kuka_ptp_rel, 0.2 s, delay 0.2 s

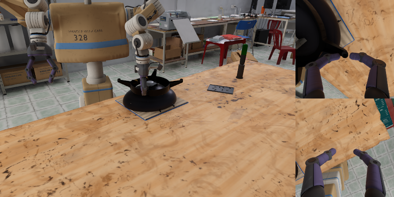R joints 130 26 -121 110 -67 8 -90, 458 -240 220, 33 -6 -94, -18 -98 0, 46, tips 0 -31 146, 0 31 147. L joints 108 4 -124 61 -68 30 -43, 497 174 120, 0 -1 -100, 98 -18 0, 21, tips 0 19 130, 0 -19 130. Torso joints 453. Base. Camera 1396 -83 542, -86 27 -43, 30 95 0

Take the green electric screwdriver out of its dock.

R: GRIP(45.9)
L: PTP_REL {A1 1.88, A2 -0.81, A3 0.01, A4 0.18, A5 -1.67, A6 0.88, A7 0.07}
